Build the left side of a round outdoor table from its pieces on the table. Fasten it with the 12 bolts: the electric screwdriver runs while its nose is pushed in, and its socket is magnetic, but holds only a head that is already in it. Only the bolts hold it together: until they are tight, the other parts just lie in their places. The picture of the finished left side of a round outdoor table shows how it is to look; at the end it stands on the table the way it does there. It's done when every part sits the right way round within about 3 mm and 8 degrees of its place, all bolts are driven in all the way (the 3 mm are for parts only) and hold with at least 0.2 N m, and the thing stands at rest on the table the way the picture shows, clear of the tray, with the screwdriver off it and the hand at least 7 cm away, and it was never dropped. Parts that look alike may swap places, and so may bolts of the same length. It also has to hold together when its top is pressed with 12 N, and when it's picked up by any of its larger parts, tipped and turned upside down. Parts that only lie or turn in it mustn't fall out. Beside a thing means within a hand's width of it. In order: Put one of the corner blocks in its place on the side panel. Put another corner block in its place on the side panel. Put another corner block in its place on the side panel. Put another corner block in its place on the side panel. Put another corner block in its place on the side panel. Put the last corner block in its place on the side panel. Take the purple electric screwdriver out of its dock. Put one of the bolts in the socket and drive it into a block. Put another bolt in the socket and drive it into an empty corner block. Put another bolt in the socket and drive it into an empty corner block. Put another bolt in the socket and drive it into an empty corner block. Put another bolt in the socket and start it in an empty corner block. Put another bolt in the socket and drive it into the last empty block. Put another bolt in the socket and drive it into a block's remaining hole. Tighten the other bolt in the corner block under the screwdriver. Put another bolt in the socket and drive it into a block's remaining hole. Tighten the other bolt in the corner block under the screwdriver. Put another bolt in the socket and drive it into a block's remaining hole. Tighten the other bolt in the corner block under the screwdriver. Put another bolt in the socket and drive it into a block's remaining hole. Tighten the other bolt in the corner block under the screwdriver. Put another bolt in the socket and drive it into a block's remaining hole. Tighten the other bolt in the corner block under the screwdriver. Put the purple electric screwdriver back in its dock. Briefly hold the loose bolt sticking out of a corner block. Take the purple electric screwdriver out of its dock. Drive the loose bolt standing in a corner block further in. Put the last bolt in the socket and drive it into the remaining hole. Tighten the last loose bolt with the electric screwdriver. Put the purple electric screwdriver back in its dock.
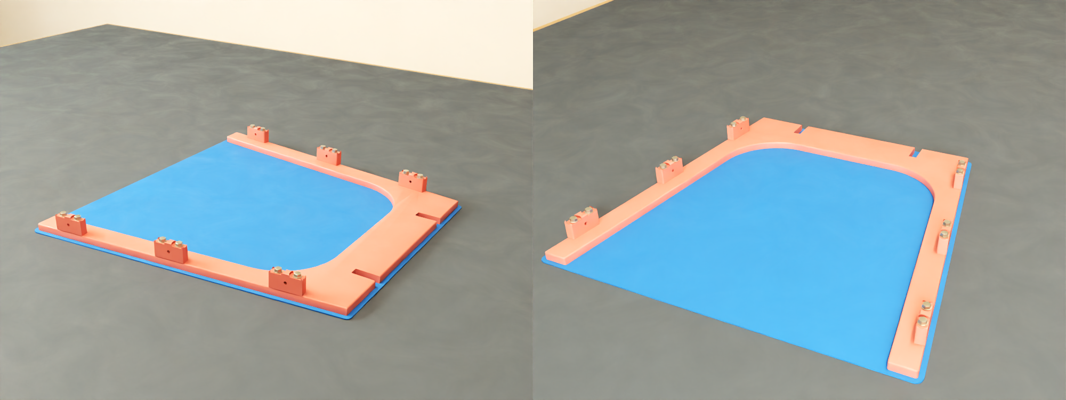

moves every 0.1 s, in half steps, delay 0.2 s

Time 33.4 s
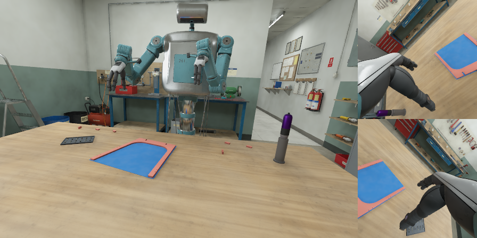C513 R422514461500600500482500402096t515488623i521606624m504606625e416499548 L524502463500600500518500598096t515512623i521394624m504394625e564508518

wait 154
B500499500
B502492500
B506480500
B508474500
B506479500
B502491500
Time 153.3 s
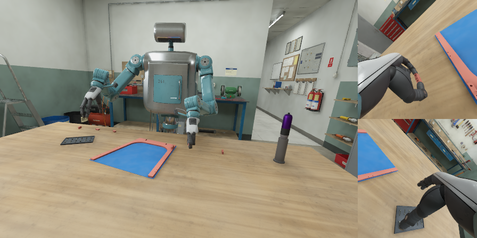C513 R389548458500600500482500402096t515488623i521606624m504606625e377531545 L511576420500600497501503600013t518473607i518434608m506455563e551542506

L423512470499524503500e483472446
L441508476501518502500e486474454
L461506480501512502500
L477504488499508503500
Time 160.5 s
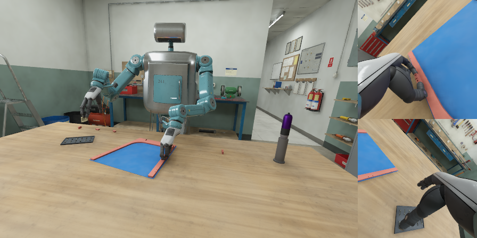C513 R389548458500600500482500402096t515488623i521606624m504606625e377531545 L489586413498600499525501597013t518473607i518434608m506455563e543535493

Lt500502500i500499500
Lt500502500i500498499
Lt500503501i500497500
Lt500504500i500496500
Lt499503499m500501505
Lt499502499i499498500m500501506
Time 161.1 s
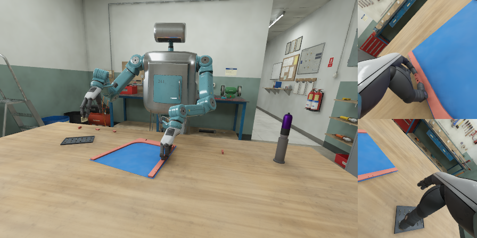C513 R389548458500600500482500402096t515488623i521606624m504606625e377531545 L489586413498600499525501597018t518476607i517430607m506455563e543535493

Lm500500506
Lm500500506
Lm500500505
Lm500500504
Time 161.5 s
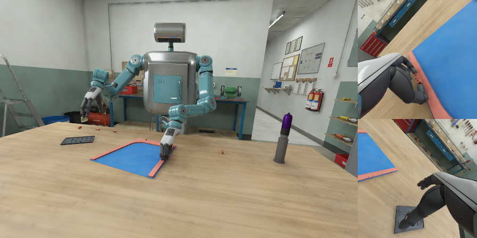C513 R389548458500600500482500402096t515488623i521606624m504606625e377531545 L489586413498600499525501597021t517478606i517428608m506456569e543535493

Lm500500502
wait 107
Ri499500500m500490500
Ri497500500m500466493
Ri495500500m501445471
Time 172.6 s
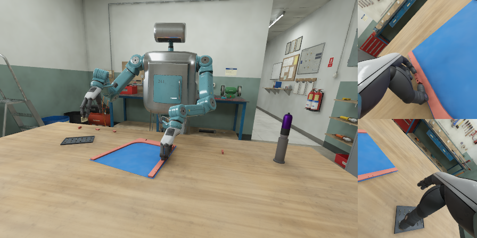C513 R389548458500600500482500402096t515488623i521606624m504606625e377531545 L489586413498600499525501597021t517478606i517428608m506456574e543535493

Ri495500500m502451457
Rm502472461
hold
hold
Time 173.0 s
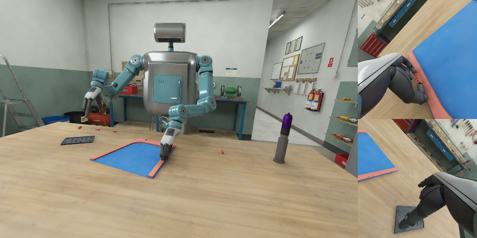C513 R389548458500600500482500402074t515488623i516605624m505548591e377531545 L489586413498600499525501597021t517478606i517428608m506456574e543535493

Rm500500495
Rm500500496
hold
hold
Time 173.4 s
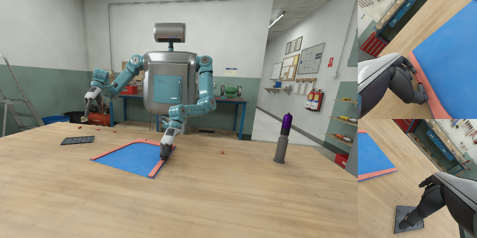C513 R389548458500600500482500402072t515488623i515605624m506544576e377531545 L489586413498600499525501597021t517478606i517428608m506456574e543535493

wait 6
Rt500502501i500492502
R500502504501498497500t500507502i500487502 L500496500
R500506509502494495500t500512501i500484497 L500488500
R498512516502490490500t500512501i500488494 L500470500
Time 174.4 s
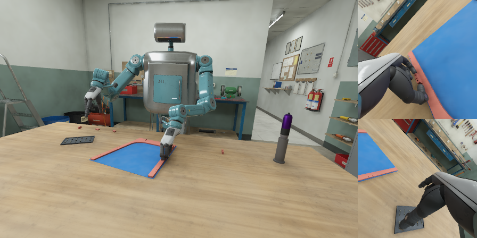C513 R389548458501600501483501401066t515490624i515598625m506543575e377531545 L489585413498600499525501597021t517478606i517428608m506456574e543535493

R496518521504488485500t500510500i500490487 L500456500501500502500e515492489
R495522528506484478500i501489485 L500452500e522486481
R493528534507478475500t500502497i501489489 L501460502500500500500
R495530537507476475500t500505493i501491495 L499476503
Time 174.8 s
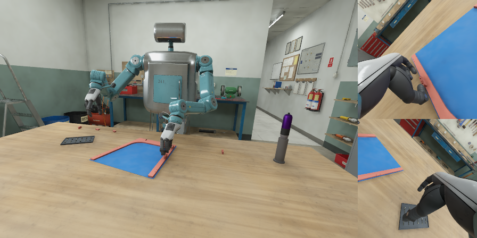C513 R389551462511599504492505400043t515503625i516580613m506543575e375530550 L489577413497600499525502597021t517479606i517428608m506456574e546534491

R495528537508478474500t500510486i500498499 L498490501
R494528536508478474500t500511484i500497500
R493528534507478475500t501510488
R496518521503486483500t501507495i500499499
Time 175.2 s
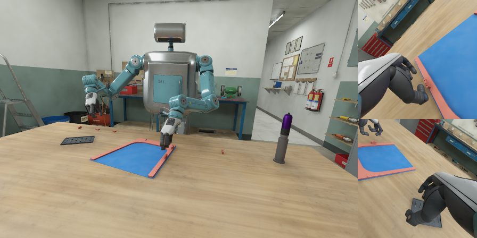C513 R389557471528595513511510401030t516514613i516573608m506543575e373529557 L489574414498600499525502597021t517479606i517428608m506456574e547533490

R500508509t500502501i501495498m500500499
Rt500507498i501490496m500500497
Rt501510497i502488496
Rt500499499i499504502m500500501
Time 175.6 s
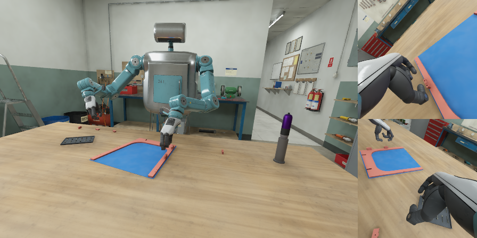C513 R388560474534593516518510402020t516520608i517567606m506543573e373529559 L489574413498600499525501597021t517479606i517428608m506456574e547533490

Rt501498500
hold
hold
Ri500501500
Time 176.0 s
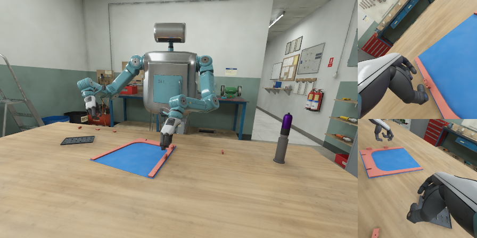C513 R388560474534593516518510402020t517522607i517571608m506543574e373529558 L489574414498600499525501597021t517479606i517428608m506456574e547533490

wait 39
R501500502501500497500
R500504504502496495500
R498510510503492492500
R497514517503488488500
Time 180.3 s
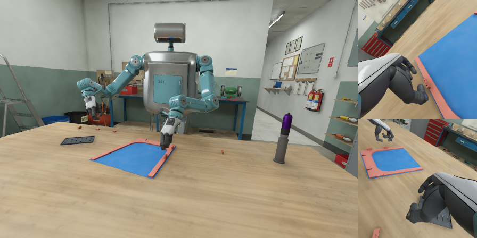C513 R388560474536592517519511402020t517522607i517571608m506543574e373529558 L489574414498600499525501597021t517479606i517428608m506456574e547533490

R498520525505484482500
R496526530506480478500
R496530535507478475500
R496530535508478474500
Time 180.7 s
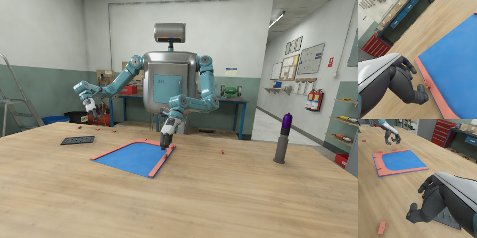C513 R388564480545586525532511406020t517522607i517571608m506543574e373529558 L489574414498600499525502597021t517479606i517428608m506456574e547533490

R498532536508478474500
R499530533508476473500
R498530534508476473500
R495528533508478474500
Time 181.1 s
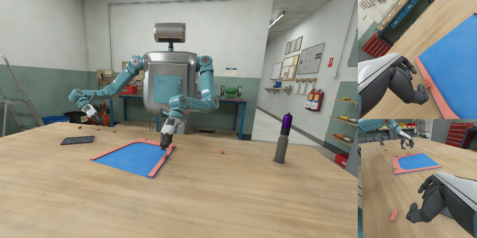C513 R388570488555574538549507413020t517522607i517571608m506543574e373529555 L489574414498600499525502597021t517479606i517428608m506456574e547533490

R496526530507480477500
R496522526506482480500
R499520522504484485500
R498516516504488489500
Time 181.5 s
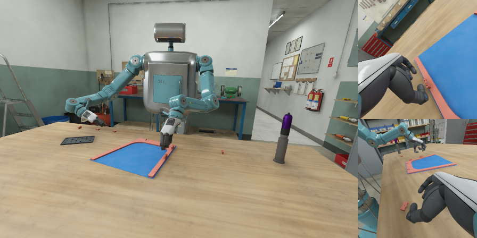C513 R387575495561561550562501422020t517522607i517571608m506543574e374529547 L489574414498600499525501597021t517479606i517428608m506456574e547533490

R500510509502494495500
hold
hold
hold
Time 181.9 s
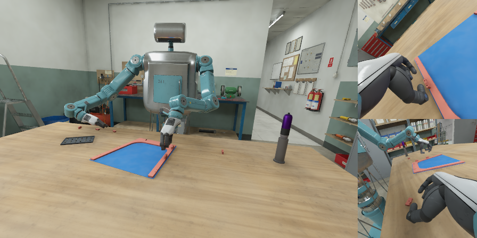C513 R387577497562558554566499425020t517522607i517571608m506543574e375529544 L489574414498600499525501597021t517479606i517428608m506456574e547533490

R498500501
hold
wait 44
R504502500
R510504502
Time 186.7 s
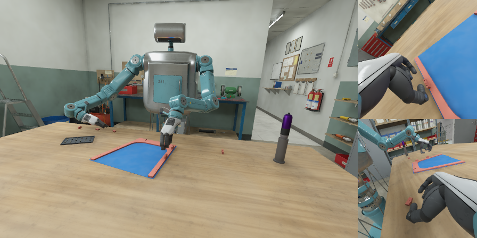C513 R387577497561558554566499425020t517522607i517571608m506543574e375529544 L489574414498600499525501597021t517479606i517428608m506456574e547533490

R518510505502502499500
R527514508500504500500
R533518511500506500500e507512532
R534522513500506500500
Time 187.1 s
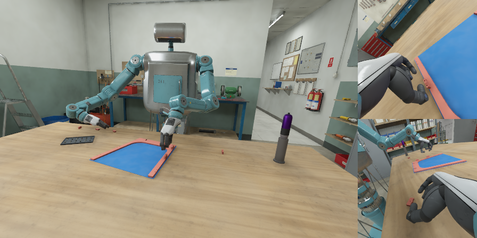C513 R391579498562557553566499424020t517522607i517571608m506543574e376531547 L489574413498600499525501597021t517479606i517428608m506456574e547533490

R529524511
R523524507500504500500
R513520505
R506514504
